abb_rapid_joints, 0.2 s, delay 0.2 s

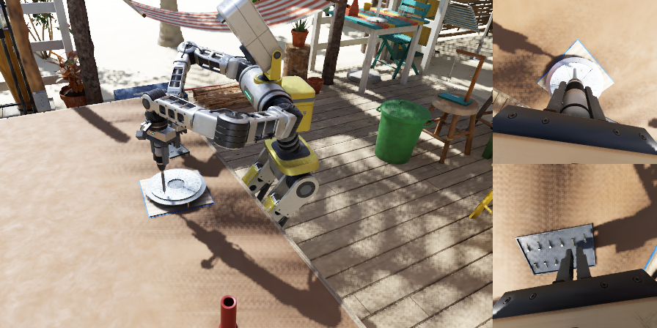R joints 101 46 -118 119 -93 68 -132, 372 -178 36, 0 0 -100, -40 92 0, 7. L joints 110 39 -102 97 -74 89 -86, 457 167 193, 0 0 -100, 62 -78 0, 33. Torso joints 326. Base. Camera 498 1232 873, -25 -79 -55, -96 28 4
T_ROB_R: MoveAbsJ [101.0,46.1,-118.5,118.6,-93.1,68.3,-132.0], vmax, fine, tool0;
T_ROB_R: g_MoveTo 7.4;
T_ROB_L: MoveAbsJ [110.1,39.2,-101.8,96.9,-74.5,89.2,-85.7], vmax, fine, tool0;
T_ROB_L: g_MoveTo 33.2;
Set_torso [325.9];
Set_base [0.0,0.0,0.0];

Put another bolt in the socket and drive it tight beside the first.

T_ROB_R: MoveAbsJ [100.6,46.1,-118.7,118.9,-93.8,68.0,-131.6], vmax, fine, tool0;
T_ROB_R: g_MoveTo 8.7;
T_ROB_L: MoveAbsJ [110.0,39.3,-101.7,97.6,-74.6,89.0,-85.1], vmax, fine, tool0;
T_ROB_L: g_MoveTo 23.2;
Set_base [-0.1,0.0,0.0];
